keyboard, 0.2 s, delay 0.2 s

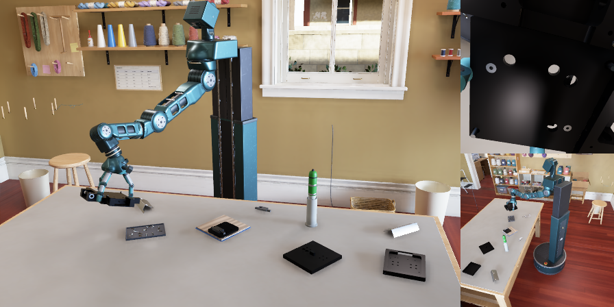R -471 643 1511, -20 94 -27, -93 -27 -26, 134, tips 0 -74 154, 74 43 151, -57 33 153. Base. Camera 1548, -1 30 95, 100 3 0

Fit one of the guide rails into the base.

> d14 f4 s9 i1 q8 j2 x15
